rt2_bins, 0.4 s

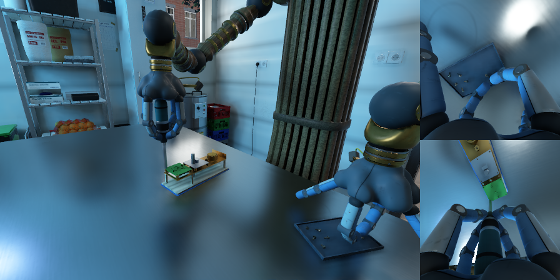R 723 -15 176, 3 -3 -100, 87 49 1, 21, tips 0 -20 174, 21 0 173, 0 20 175, -20 -1 174. L 485 445 17, 0 0 -100, -99 13 0, 8, tips 0 14 163, 146 0 158, 0 -14 163, -146 0 158. Base. Camera 945 519 345, -57 -76 -32, -80 60 1

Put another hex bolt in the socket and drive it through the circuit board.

0 129 127 143 128 128 128 247 128 128 128 128 128 128 128 128 128 128 128 128 127 121 121 128 128 128 244 128 128 128 128 128 128 128 128 128 128 128 128 128 128 128
